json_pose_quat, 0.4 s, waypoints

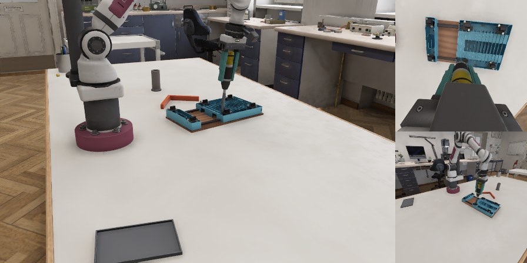R 416 16 915, -13 8 -99, 97 22 -11, 33. Camera -106 -1009 1186, 35 86 -38, 93 -38 0
{"arm": {"position": [0.416, 0.016, 0.915], "rotation": [0.075, -0.626, -0.776, 0.008], "gripper": 0.033}}

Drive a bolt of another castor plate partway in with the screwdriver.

{"arm": {"position": [0.401, 0.013, 0.915], "rotation": [0.043, -0.626, -0.778, -0.031], "gripper": 0.001}}
